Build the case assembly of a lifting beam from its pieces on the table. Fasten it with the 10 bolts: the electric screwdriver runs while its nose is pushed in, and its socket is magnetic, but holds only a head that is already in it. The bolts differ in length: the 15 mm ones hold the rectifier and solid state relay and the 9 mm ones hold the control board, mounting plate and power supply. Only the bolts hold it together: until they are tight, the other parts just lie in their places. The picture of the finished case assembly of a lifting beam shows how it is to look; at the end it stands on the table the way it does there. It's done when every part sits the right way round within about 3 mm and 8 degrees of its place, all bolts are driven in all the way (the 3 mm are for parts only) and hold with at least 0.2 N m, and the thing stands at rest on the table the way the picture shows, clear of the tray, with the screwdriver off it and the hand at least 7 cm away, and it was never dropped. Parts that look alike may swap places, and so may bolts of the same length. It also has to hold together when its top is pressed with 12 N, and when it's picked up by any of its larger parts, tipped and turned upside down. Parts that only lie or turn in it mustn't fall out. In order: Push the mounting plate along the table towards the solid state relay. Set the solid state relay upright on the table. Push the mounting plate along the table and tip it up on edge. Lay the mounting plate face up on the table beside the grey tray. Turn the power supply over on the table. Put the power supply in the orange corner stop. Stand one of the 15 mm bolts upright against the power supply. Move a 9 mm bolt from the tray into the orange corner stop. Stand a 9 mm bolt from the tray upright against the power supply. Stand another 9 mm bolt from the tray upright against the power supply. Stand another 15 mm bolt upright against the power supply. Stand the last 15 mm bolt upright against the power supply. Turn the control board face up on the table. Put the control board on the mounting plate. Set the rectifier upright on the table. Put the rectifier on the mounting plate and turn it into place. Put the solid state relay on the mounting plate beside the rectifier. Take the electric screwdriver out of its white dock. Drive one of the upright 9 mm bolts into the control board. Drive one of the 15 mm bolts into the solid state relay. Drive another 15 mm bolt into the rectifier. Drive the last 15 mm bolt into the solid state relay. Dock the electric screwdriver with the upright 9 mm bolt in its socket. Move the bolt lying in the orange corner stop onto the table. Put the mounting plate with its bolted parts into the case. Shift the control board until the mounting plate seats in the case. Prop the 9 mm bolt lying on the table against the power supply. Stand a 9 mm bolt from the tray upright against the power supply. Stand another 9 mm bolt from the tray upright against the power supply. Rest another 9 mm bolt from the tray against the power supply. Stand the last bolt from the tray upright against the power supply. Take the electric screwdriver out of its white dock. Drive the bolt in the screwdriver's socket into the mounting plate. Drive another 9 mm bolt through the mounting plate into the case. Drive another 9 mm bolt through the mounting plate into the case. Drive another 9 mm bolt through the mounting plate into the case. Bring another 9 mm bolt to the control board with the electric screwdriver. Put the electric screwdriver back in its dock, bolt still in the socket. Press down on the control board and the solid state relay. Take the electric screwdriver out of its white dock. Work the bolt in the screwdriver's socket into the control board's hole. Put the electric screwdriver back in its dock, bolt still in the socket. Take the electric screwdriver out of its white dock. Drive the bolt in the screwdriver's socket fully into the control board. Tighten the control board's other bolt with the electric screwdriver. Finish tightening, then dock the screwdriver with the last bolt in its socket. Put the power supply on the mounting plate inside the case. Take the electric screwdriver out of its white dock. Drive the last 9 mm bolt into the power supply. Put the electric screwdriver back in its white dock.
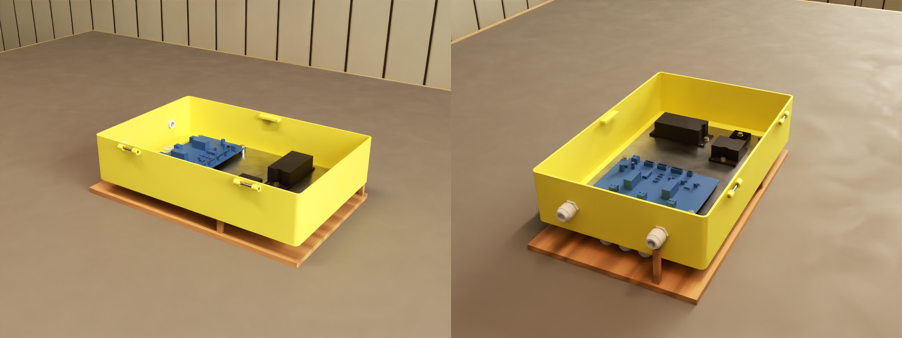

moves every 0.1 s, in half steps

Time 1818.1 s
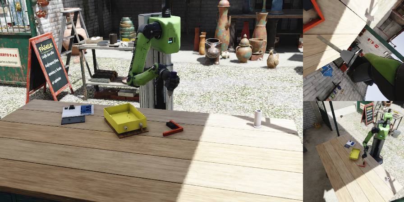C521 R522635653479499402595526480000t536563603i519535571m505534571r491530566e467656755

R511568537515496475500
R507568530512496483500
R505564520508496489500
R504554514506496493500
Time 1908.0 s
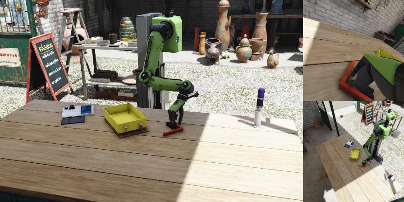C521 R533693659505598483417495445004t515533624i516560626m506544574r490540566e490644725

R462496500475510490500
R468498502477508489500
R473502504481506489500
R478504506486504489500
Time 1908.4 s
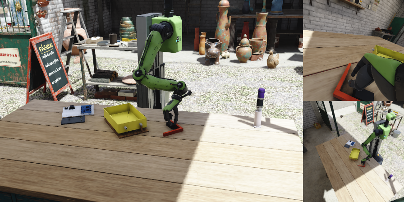C521 R525693659512593466413494452004t515533624i516560626m506544574r490540566e480641726

R485506505489502492500
R488508503495502494500
R495512503497502495500
R498512501
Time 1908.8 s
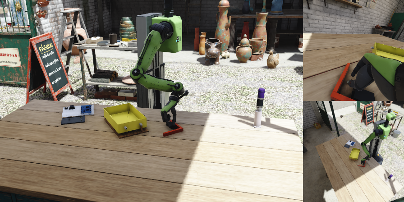C521 R523694659516591462412496453004t515533624i516560626m506544574r490540566e475639727

R498510501
hold
hold
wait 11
R502498499
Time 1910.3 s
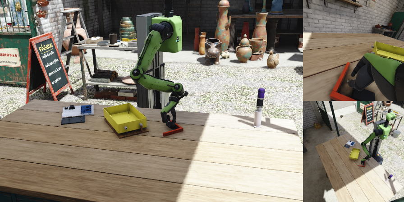C521 R523695659517591463412497453004t515533624i516560626m506544574r490540566e475640728

R503498496
R503502492
R504510489502500499500
R506514488
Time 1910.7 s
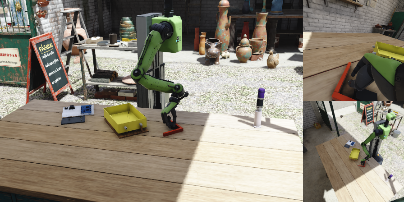C521 R524696658517591463412497453004t515533624i516560626m506544574r490540566e477640728

R504516489501500497500
R503514492501500497500
R502512495502500499500
R502510499
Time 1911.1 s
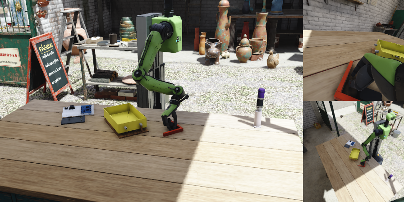C521 R525699656518592464412499453004t515533624i516560626m506544574r490540566e479642728

R500510500502498499500
hold
R500504500
hold
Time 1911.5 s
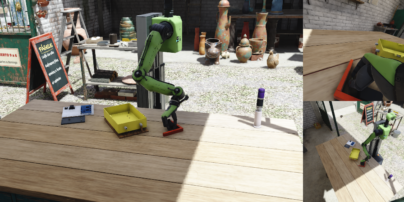C521 R525701656519592465412499452004t515533624i516560626m506544574r490540566e479642728

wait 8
Rt500503500i500498500
Ri500496499m500500499
Rt501507499i501492498m500500497r500500497
Rt501507498i501493498
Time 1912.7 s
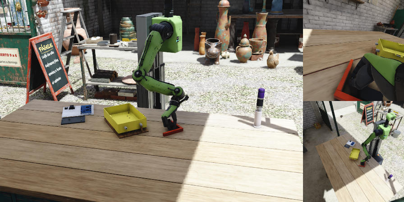C521 R525701656519592465412500452000t515537624i516554624m506544572r490540564e479642728

Rt501504499i501497499m500500497r500500497
Rt500503499i500497499m500500497r500500497
Rm500500497
Rt500503499m500500497r500501497
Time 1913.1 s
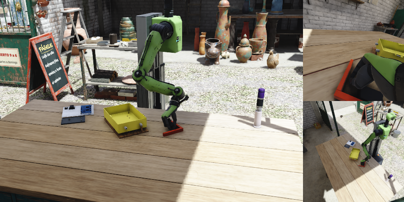C521 R525701656519592465412500452000t515539623i517553624m506544569r490540561e479642728

Rm500500497
Rm500500497r500501498
Rm500500497r500501498
hold
Rr500501499
R500496500
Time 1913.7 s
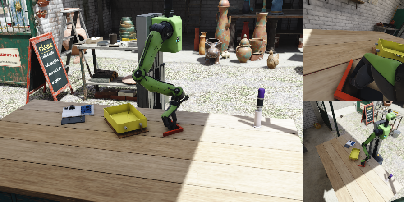C521 R525701656519592465412500452000t515539623i517553624m506544565r490542557e479642728

R500494500
R500490500498502501500
R501486502
R501480502498502501500
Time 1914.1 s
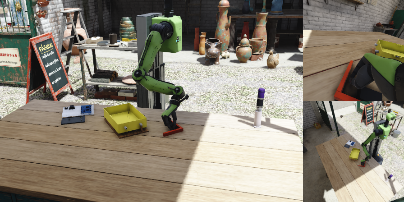C521 R525699656518592464412499453000t515539623i517553624m506544565r490542557e479641728

R500478500496504502500
R500478500
R500482500499502503500i501497499
R500488500
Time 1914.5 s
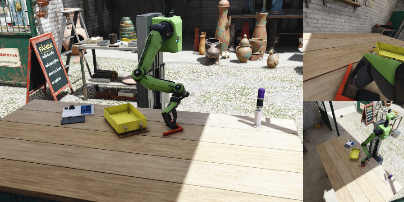C521 R524695656516591462411497455000t515539623i517553624m506544565r490542557e478640727

hold
Ri500497499
hold
hold
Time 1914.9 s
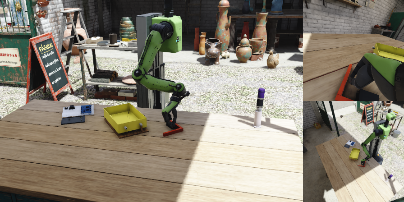C521 R525694656515591462411496455000t515539623i517553624m506544565r490542557e478640726

Rt501503499
hold
hold
hold
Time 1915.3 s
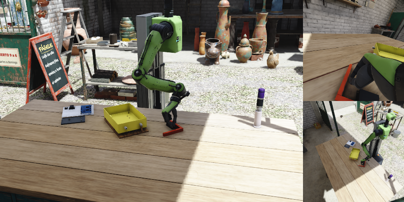C521 R525694656515591462411496455000t516539623i517553624m506544565r490542557e478640726

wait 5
Rt500503499
hold
hold
hold
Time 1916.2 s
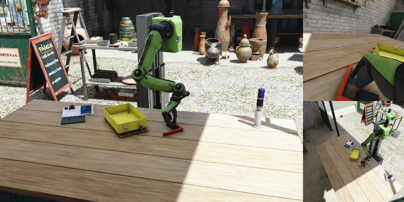C521 R525694656515591462411496455000t515539623i517553624m506544565r490542557e478640726

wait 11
Ri501496499
hold
hold
hold
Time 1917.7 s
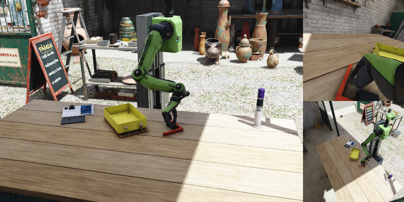C521 R525694656515591462411496455000t515539623i517553624m506544565r490542557e478640726

Rt501504499
hold
hold
hold
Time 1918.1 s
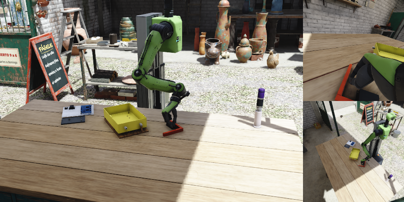C521 R525694656515591462411496455000t516539623i517553624m506544565r490542557e478640726

hold
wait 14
R501494502498500501500
R501486502
R500478500496502502500
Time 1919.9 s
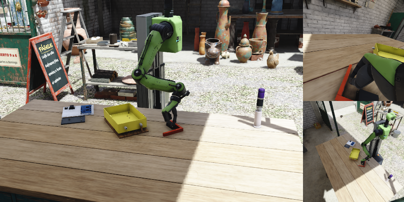C521 R525693656515591462411496455000t516539623i517553624m506544565r490542557e478640726

R500476500
R500472500497500504500
R501472502497500504500
R501480502
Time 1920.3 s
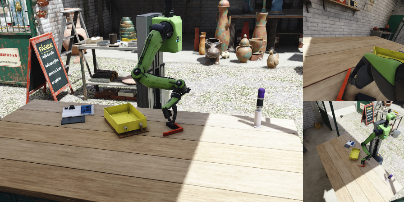C521 R525687656513590460411493455000t516539623i517553624m506544565r490542557e477638725

hold
Rt501503499
R500500500500500500500
hold
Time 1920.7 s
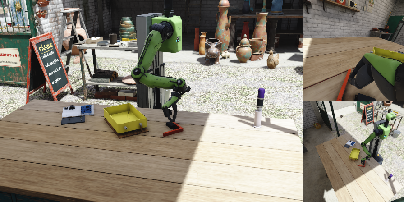C521 R525686656513590459411493456000t516538623i517553624m506544565r490542557e477638724

R500500500
R502500499 B500500506
R515498499502496499500 B500500519
R538494502505490496500 B500500537
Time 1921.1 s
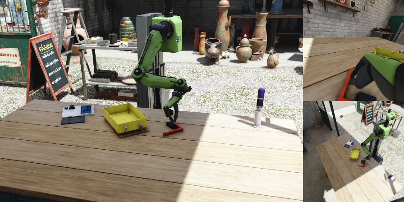C521 R529686656514591460412493453000t516538623i517553624m506544565r490542557e480638723

R559490503506486495500 B500500553
R567488506508484494500 B500500565
R557490508506486495500 B500500570
R540494510505490496500 B500500570
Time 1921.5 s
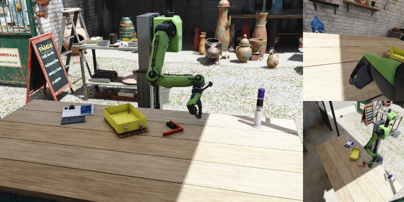C521 R569684664527592470428499431000t516538623i517553624m506544565r490542557e504642720

B500500565
R497500499499500498500 B500500555
R476504491496506502500 B500500540
R457506483495512503500 B500500522
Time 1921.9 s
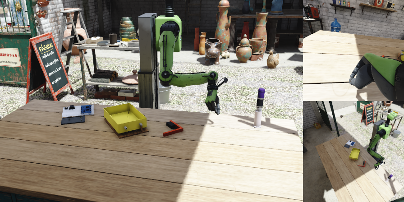C521 R594684674532591475440499420000t516538623i517553624m506544565r490542557e520642719

R442510476491516504500i500496498
R442510475490516502500
R454508482493512503500
R473504490t501504499
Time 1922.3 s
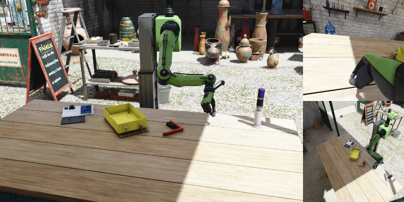C521 R585686670528590468433494426000t516538623i517552624m506544565r490542557e516638716

R489502496498504501500
hold
hold
hold
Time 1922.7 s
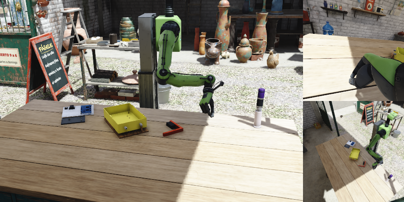C521 R583687669527590466432493427000t516538623i517552624m506544565r490542557e515638716

hold
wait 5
R491498504500498504500
R480498509502494513500
R468496517501490522500
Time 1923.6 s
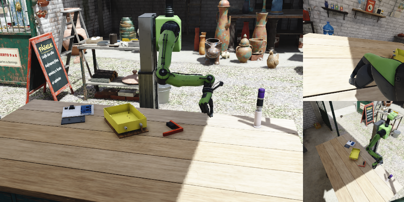C521 R581686670524591467434490426000t516538623i517552624m506544565r490542557e514637716

R459496521503488525500
R451496523503488530500
R448498525505486533500t500504499
R444498527505486535500
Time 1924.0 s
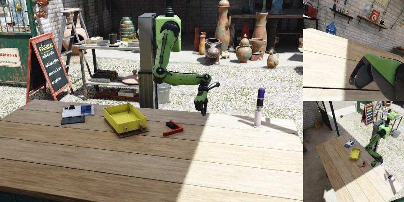C521 R571686675507595470444479420000t516538624i517552624m506544565r490542557e509635715

R444498527505486535500
R444500527507486534500
R442500527507486534500
R440500528509486533500
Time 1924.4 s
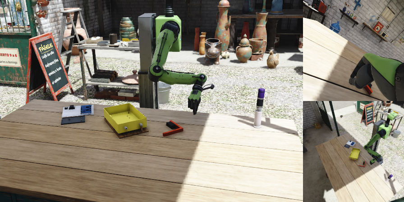C521 R558686681487596474459471414000t516538624i517552624m506544565r490542557e502632714

R442502527509486533500
R441504526511484532500
R438504527511484532500
R436506528511484532500
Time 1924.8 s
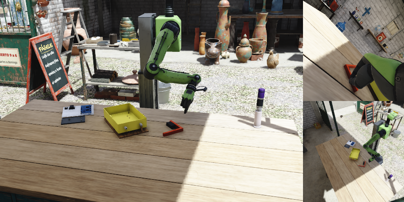C521 R545686686467592477477469408000t516538624i517552624m506544565r490542557e496627714

R436506528513484532500
R438508527515484531500
R438510527516484530500
R438514527517488532500
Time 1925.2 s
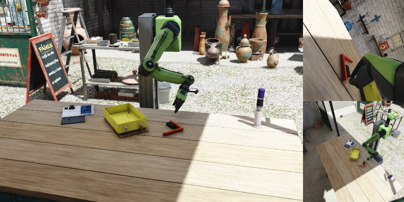C521 R531688692450584481494475403000t516538624i517552624m506544565r490542557e489623714

R439516526517490532500
R444520522518494529500
R449522519517496527500
R459524517517498523500
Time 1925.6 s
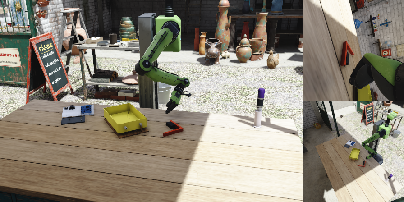C521 R518691697434574487504487401000t516538624i517552624m506544565r490542557e484623718

R467524514515498517500
R474524510512498512500
R481524507510500506500
R491524504507500501500
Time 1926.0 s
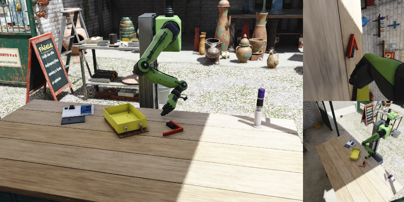C521 R512696699427568493506496400000t516538624i517552624m506544565r490542557e482625721

R496520502506502499500
R500514500
hold
hold
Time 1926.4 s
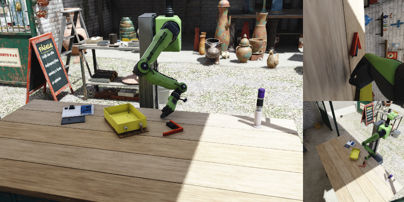C521 R511699699427568495505499400000t516538624i517552624m506544565r490542557e482627722

Ri501497500
hold
hold
R500502500502498499500t501505499i500495498
